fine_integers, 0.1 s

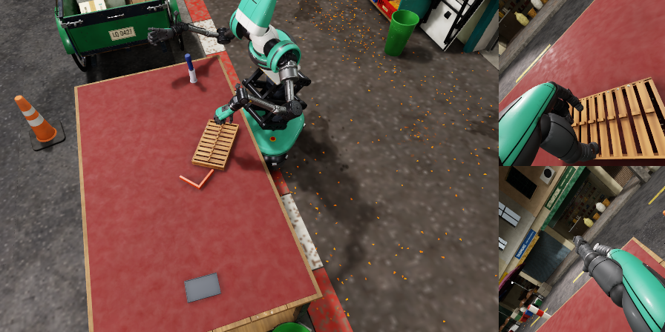R 608 -352 286, 64 76 4, 76 -64 3, 0, tips 64 96 80, 23 80 105, 5 84 111, -13 78 105, -32 68 91. L 562 328 176, 2 -2 -100, -89 46 -2, 36, tips 15 -11 125, 16 -82 126, 7 -43 74, -10 -40 66, -21 -39 59. Base. Camera 1102 1458 1579, -29 -48 -83, -84 54 -2
60787,-35225,28557,-16644,-8070,-17510,0,6437,9572,7989,2342,8017,10468,492,8414,11082,-1306,7798,10530,-3180,6831,9104,56241,32769,17608,-16281,26798,-338,3600,1511,-1139,12464,1550,-8160,12552,670,-4318,7420,-1002,-4003,6603,-2143,-3906,5934,0,0,0

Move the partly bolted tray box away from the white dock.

60784,-35230,28565,-16639,-8071,-17514,0,6464,9602,8001,2290,7949,10509,492,8428,11086,-1304,7811,10534,-3183,6834,9100,57692,31318,13870,-14182,27801,-632,2163,1510,-2139,12464,1550,-6960,12552,668,-4317,7427,-1005,-4004,6611,-2159,-3908,5959,0,-3,0
